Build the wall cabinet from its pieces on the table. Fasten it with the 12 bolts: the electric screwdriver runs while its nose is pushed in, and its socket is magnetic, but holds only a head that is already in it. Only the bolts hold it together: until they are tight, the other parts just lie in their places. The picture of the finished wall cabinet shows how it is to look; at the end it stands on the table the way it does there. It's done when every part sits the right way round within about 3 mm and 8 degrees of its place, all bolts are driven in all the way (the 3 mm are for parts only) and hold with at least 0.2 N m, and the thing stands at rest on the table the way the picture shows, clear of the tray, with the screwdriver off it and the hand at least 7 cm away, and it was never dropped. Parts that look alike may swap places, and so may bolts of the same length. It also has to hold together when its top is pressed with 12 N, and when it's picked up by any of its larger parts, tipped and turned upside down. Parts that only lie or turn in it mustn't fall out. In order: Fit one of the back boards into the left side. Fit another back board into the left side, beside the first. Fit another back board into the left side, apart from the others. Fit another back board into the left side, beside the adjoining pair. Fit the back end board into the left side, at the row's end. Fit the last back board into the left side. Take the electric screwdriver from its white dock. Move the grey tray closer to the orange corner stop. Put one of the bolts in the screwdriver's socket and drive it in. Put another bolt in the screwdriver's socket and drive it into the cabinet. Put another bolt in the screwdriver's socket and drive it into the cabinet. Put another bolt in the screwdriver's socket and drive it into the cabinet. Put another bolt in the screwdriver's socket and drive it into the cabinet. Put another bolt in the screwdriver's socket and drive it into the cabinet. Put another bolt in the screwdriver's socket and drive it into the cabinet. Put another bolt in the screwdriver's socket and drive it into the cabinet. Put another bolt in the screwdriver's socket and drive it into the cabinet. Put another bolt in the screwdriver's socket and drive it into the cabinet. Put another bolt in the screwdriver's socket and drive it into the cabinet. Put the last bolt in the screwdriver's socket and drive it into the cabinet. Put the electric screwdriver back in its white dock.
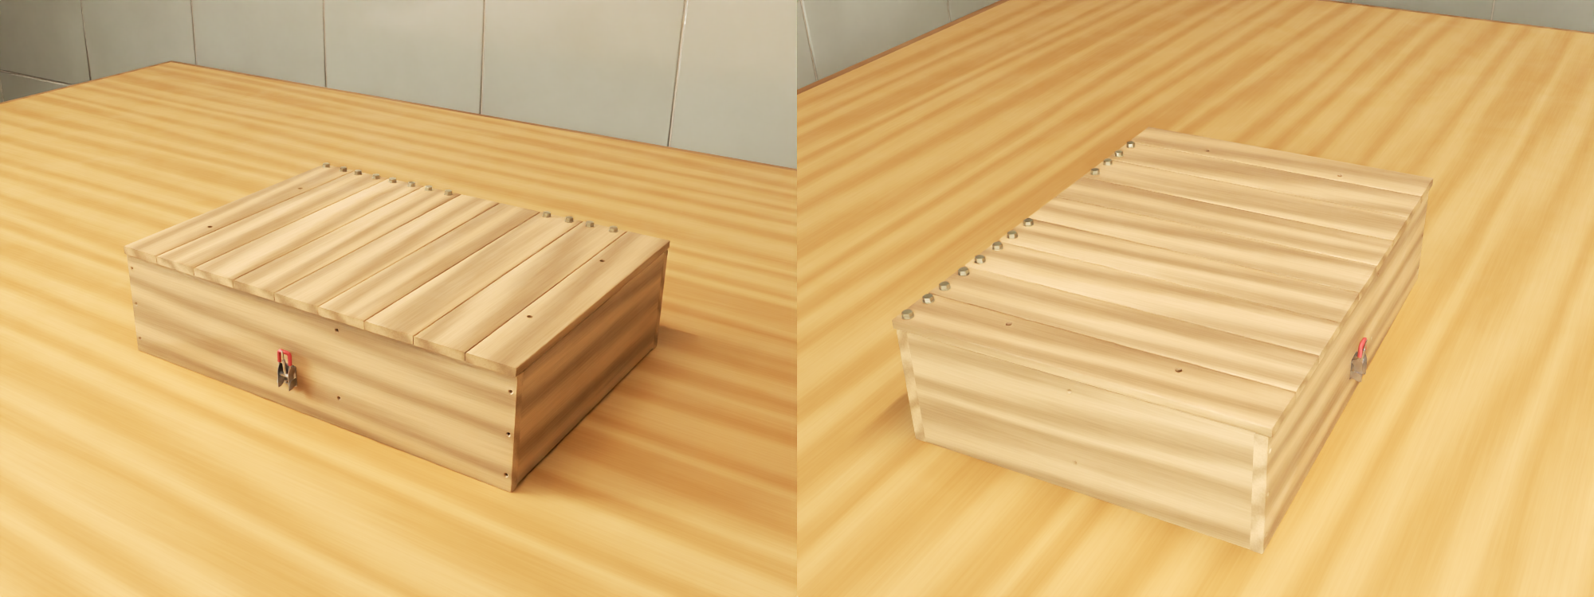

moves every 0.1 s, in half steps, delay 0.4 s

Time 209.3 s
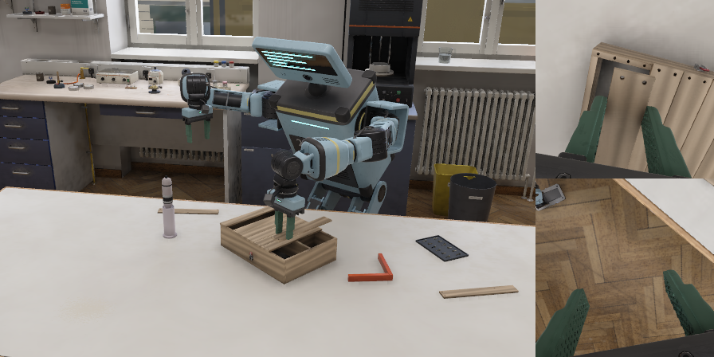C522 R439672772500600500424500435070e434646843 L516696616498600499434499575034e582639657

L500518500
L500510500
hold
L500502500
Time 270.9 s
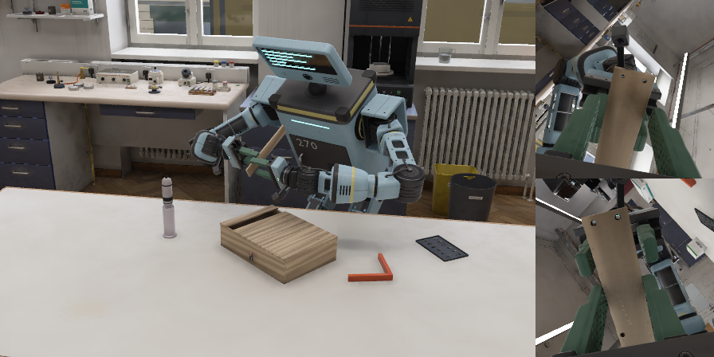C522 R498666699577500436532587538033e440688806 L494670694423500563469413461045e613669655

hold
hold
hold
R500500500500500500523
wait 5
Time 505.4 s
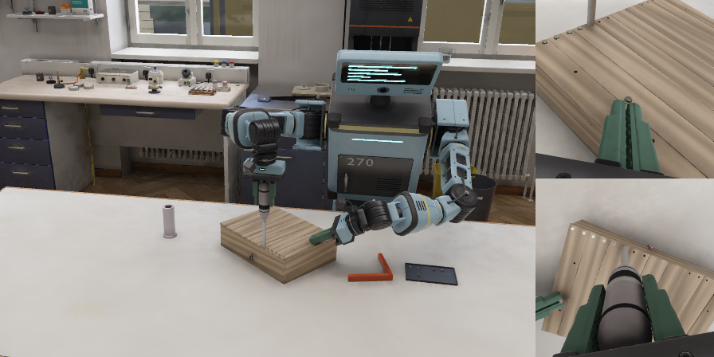C522 R501672620501600500404501527033e478632692 L537705626416550524527500596002e651683647

R562470499 L505490496502498508500
R585472499 L521480492504500515500
R599474497 L539476489506500523500
R603474498 L558476484507500527500
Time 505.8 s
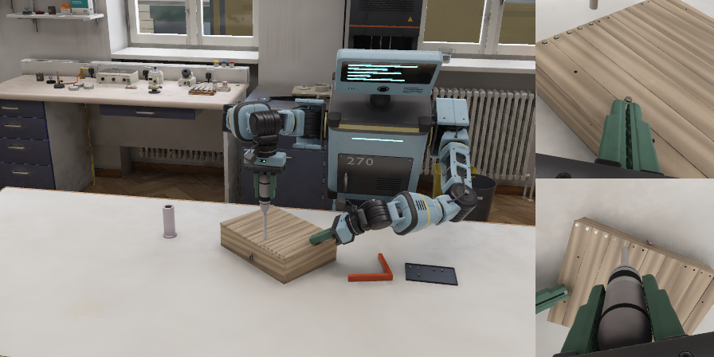C522 R502665621501600500404500527033e480628692 L537704626417550524527500596002e651682647

R603474498e548476470 L571476480508500529500
R601476499 L575474479508500529500
R601474499 L569476481507500525500
R601472499 L551482484505502517500
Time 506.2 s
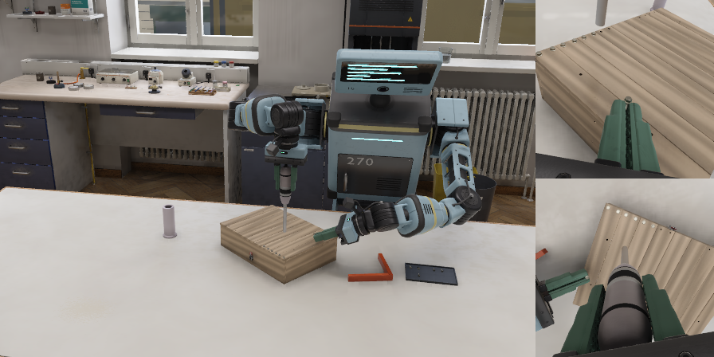C522 R519660620500600500404500527033e486625686 L541701625412541524526500596002e656686648

R596474500 L532490489503502512500
R579480501 L513496496
R561488502
R535498501
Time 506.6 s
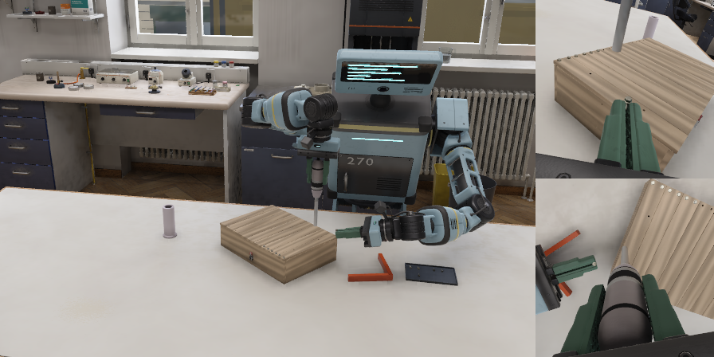C522 R542654620500600500404500527033e498620679 L557696620405521525526500597002e669694653

R515504500
R502504499
R498502501 L500500500
hold
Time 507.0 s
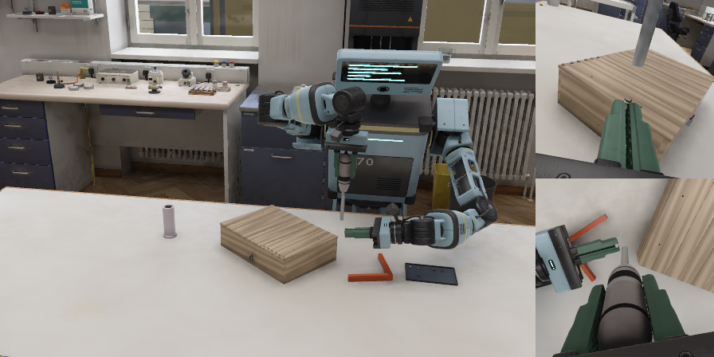C522 R559650620500600501404500527033e509617674 L561694619405515526527500596002e671696654

R500500500
hold
hold
hold
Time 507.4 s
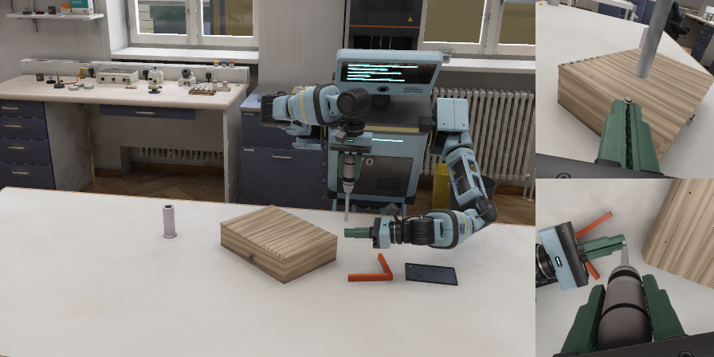C522 R561651620500600500404500527033e510617673 L561694619405515526527500596002e671696654

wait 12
R500504500
R499512498
R499520496
R498522494
R499518496
R500512500
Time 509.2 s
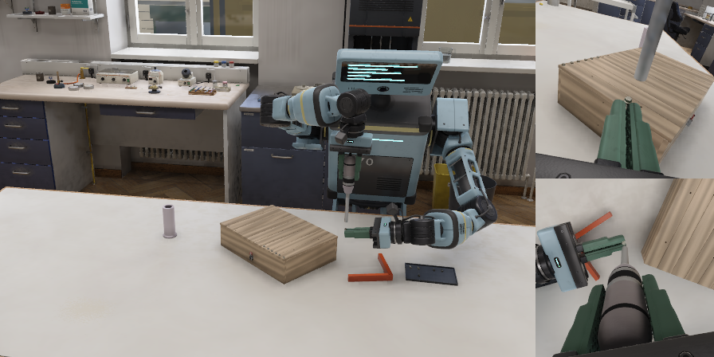C522 R561652619500600500404500527033e510617673 L561694619405515526527500596002e671696654

R502508499
R504510499 L500498500
R504512499
R504512499 L500494500501500502500
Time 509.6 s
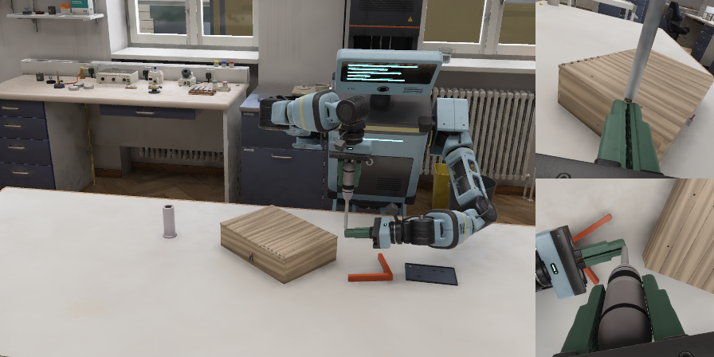C522 R561657619500600501404500527033e509619673 L561694619405515526527500596002e671696654

R504510499
hold
hold
hold
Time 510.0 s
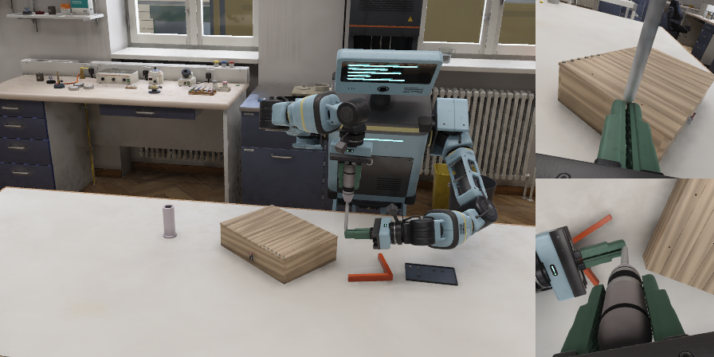C522 R561658618500600500404500527033e510620672 L561695619405516526527499596002e671696654

R502504499
R500500500
hold
hold
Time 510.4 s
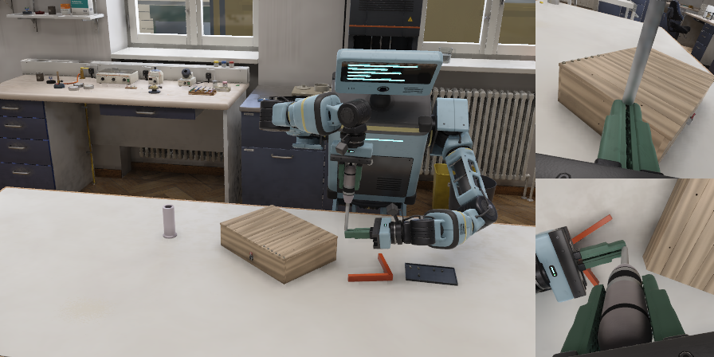C522 R561658618500600501404499527033e510620672 L561695619405516526527499596002e671696654

hold
hold
hold
hold
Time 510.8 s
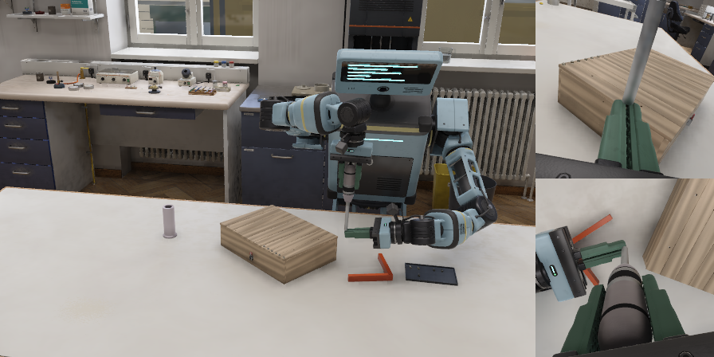C522 R561658618500600501404500527033e510620672 L561694619405516526527500596001e671696654

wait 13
L498498501501500502514
L498498501501500502512
hold
hold
hold
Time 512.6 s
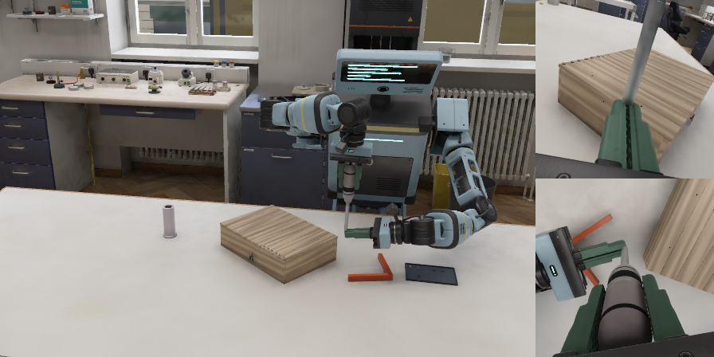C522 R561658618500600501404500527033e510620672 L561695619405516526527500596001e671696654

hold
hold
hold
R500494500 L504500499
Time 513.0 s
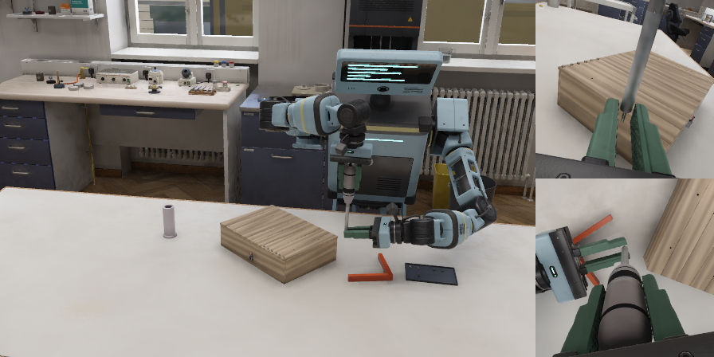C522 R561659618500600500404500527033e509621672 L561694619405515526527500596013e671696654

R501488502 L510498497
R499478502e502484506 L522498496504498493500
R494468502 L534502495514496477500
R480468502 L550508492526494460495
R456482506 L564522492538486442500
